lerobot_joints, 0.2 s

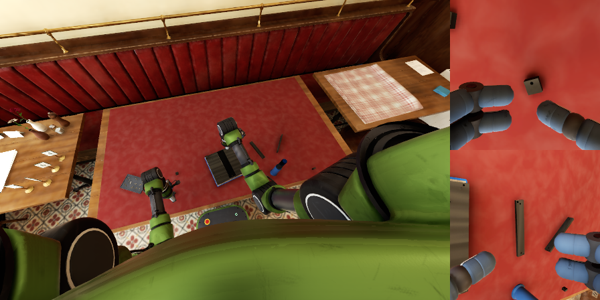R joints -15 5 100 0 -105 79, 517 -195 959, 29 -58 -76, 33 -69 65, 47, tips 0 -32 130, 12 31 131, -12 32 131. L joints 10 -13 97 5 -113 7, 344 257 816, 19 2 -98, -94 -29 -18, 19, tips 0 18 129, 12 -17 130, -12 -18 130. Torso joints 752. Base. Camera 93 -14 1737, 43 -10 -90, -23 -97 0
{"right_j1.pos": -15.1, "right_j2.pos": 4.7, "right_j3.pos": 100.4, "right_j4.pos": -0.3, "right_j5.pos": -104.6, "right_j6.pos": 79.1, "right_grip.pos": 37, "right_thumb_x.pos": 0.0, "right_thumb_y.pos": -32.3, "right_thumb_z.pos": 130.1, "right_index_x.pos": 11.5, "right_index_y.pos": 31.3, "right_index_z.pos": 131.1, "right_middle_x.pos": -11.5, "right_middle_y.pos": 31.7, "right_middle_z.pos": 130.7, "left_j1.pos": 10.3, "left_j2.pos": -12.6, "left_j3.pos": 96.8, "left_j4.pos": 5.4, "left_j5.pos": -113.1, "left_j6.pos": 7.0, "left_grip.pos": 15, "left_thumb_x.pos": 0.0, "left_thumb_y.pos": 18.2, "left_thumb_z.pos": 129.1, "left_index_x.pos": 11.5, "left_index_y.pos": -17.3, "left_index_z.pos": 130.0, "left_middle_x.pos": -11.5, "left_middle_y.pos": -17.6, "left_middle_z.pos": 129.8, "t1.pos": 752.3, "forward.pos": 0.0, "left.pos": 0.0, "turn_left.pos": 0.0}

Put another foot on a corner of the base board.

{"right_j1.pos": -15.1, "right_j2.pos": 4.7, "right_j3.pos": 100.3, "right_j4.pos": -0.3, "right_j5.pos": -104.6, "right_j6.pos": 79.1, "right_grip.pos": 37, "right_thumb_x.pos": 0.0, "right_thumb_y.pos": -32.3, "right_thumb_z.pos": 130.2, "right_index_x.pos": 11.5, "right_index_y.pos": 31.0, "right_index_z.pos": 131.1, "right_middle_x.pos": -11.5, "right_middle_y.pos": 31.2, "right_middle_z.pos": 130.8, "left_j1.pos": 4.7, "left_j2.pos": -12.6, "left_j3.pos": 96.4, "left_j4.pos": -7.3, "left_j5.pos": -113.4, "left_j6.pos": -10.8, "left_grip.pos": 17, "left_thumb_x.pos": 0.0, "left_thumb_y.pos": 19.7, "left_thumb_z.pos": 129.8, "left_index_x.pos": 11.5, "left_index_y.pos": -18.6, "left_index_z.pos": 130.4, "left_middle_x.pos": -11.5, "left_middle_y.pos": -18.9, "left_middle_z.pos": 130.3, "t1.pos": 752.3, "forward.pos": 0.0, "left.pos": -0.1, "turn_left.pos": 0.0}
